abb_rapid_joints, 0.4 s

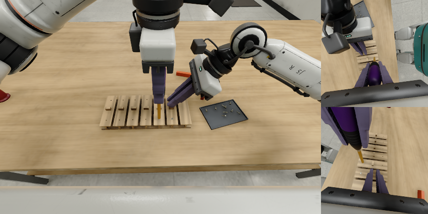R joints 66 42 -63 112 -88 75 -26, 419 -39 57, 0 57 -82, 100 0 0, 11. L joints 91 10 -66 101 96 -114 3, 365 4 164, 0 0 -100, -100 0 0, 31. Torso joints 218. Base. Camera 142 0 416, 58 0 -82, 0 -100 0
T_ROB_R: MoveAbsJ [66.3,42.2,-63.3,112.0,-87.8,74.7,-26.0], vmax, fine, tool0;
T_ROB_R: g_MoveTo 11.1;
T_ROB_L: MoveAbsJ [91.5,9.9,-65.5,101.1,96.5,-114.2,2.7], vmax, fine, tool0;
T_ROB_L: g_MoveTo 31.2;
Set_torso [217.9];
Set_base [0.0,0.0,0.0];

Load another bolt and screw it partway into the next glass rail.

T_ROB_R: MoveAbsJ [66.6,42.1,-63.3,112.0,-87.7,75.0,-25.8], vmax, fine, tool0;
T_ROB_R: g_MoveTo 11.0;
T_ROB_L: MoveAbsJ [91.6,9.7,-64.9,100.8,96.6,-114.9,2.7], vmax, fine, tool0;
T_ROB_L: g_MoveTo 0.0;
Set_torso [214.6];
Set_base [-0.2,0.0,0.0];
